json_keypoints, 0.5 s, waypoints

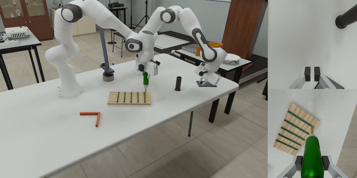R 495 40 226, 0 0 -100, 100 0 0, 36. L 593 516 77, -15 -44 -89, -98 -3 17, 7. Camera 1429 -676 786, -73 48 -49, 55 83 0
{"right": {"points": [494.9, 40.5, 346.3, 467.0, 40.2, 226.2, 523.0, 40.1, 226.3]}, "left": {"points": [610.3, 568.8, 184.0, 579.6, 516.1, 79.8, 606.1, 516.8, 75.1]}}

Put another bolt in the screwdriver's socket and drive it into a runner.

{"right": {"points": [494.7, 40.2, 347.4, 484.7, 40.0, 227.4, 505.1, 40.0, 227.5]}, "left": {"points": [505.0, 621.4, 175.9, 490.2, 613.9, 56.2, 518.0, 620.2, 55.8]}}
